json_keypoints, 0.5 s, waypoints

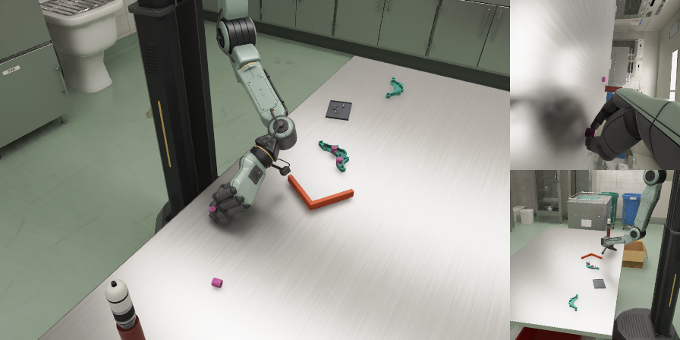R 264 -455 779, -73 -37 -57, 42 -91 6, 4, tips 20 41 148, 21 73 149, 9 54 76, -14 51 68. Base. Camera 694 -1130 1542, -33 71 -63, 91 41 -1
{"arm": {"points": [351.3, -409.8, 848.0, 259.0, -443.8, 778.2, 268.9, -465.3, 779.7], "thumb": [19.9, 40.8, 147.6], "index": [21.5, 73.2, 148.7], "middle": [8.6, 54.1, 75.5], "ring": [-13.6, 51.4, 67.5]}, "base": [0.0, 0.0, 0.000]}

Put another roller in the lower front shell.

{"arm": {"points": [351.5, -409.2, 855.8, 260.8, -445.2, 785.2, 269.1, -463.4, 786.6], "thumb": [20.3, 46.8, 146.0], "index": [22.2, 67.9, 147.5], "middle": [8.6, 54.1, 75.4], "ring": [-13.6, 51.1, 67.3]}}
